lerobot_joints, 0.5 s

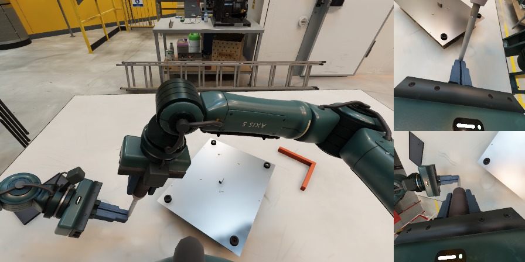R joints 80 12 -76 114 -98 80 89, 323 101 205, -1 42 -91, 19 -89 -41, 30. L joints 56 78 -87 121 -52 40 -82, 323 171 83, 1 -81 -58, -100 -1 0, 2. Torso joints 354. Base. Camera 114 -3 531, 76 -3 -65, -3 -100 0
{"right_j1.pos": 79.7, "right_j2.pos": 12.2, "right_j3.pos": -76.0, "right_j4.pos": 113.5, "right_j5.pos": -98.3, "right_j6.pos": 80.2, "right_j7.pos": 88.5, "right_grip.pos": 28, "left_j1.pos": 56.0, "left_j2.pos": 78.1, "left_j3.pos": -87.1, "left_j4.pos": 120.5, "left_j5.pos": -52.1, "left_j6.pos": 39.5, "left_j7.pos": -81.9, "left_grip.pos": 2, "t1.pos": 354.4, "forward.pos": 0.0, "left.pos": 0.0, "turn_left.pos": 0.0}

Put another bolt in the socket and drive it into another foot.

{"right_j1.pos": 79.6, "right_j2.pos": 12.1, "right_j3.pos": -76.1, "right_j4.pos": 113.5, "right_j5.pos": -98.5, "right_j6.pos": 80.1, "right_j7.pos": 88.5, "right_grip.pos": 1, "left_j1.pos": 55.7, "left_j2.pos": 78.1, "left_j3.pos": -86.9, "left_j4.pos": 120.5, "left_j5.pos": -51.3, "left_j6.pos": 39.5, "left_j7.pos": -82.6, "left_grip.pos": 12, "t1.pos": 354.5, "forward.pos": 0.0, "left.pos": 0.0, "turn_left.pos": 0.0}
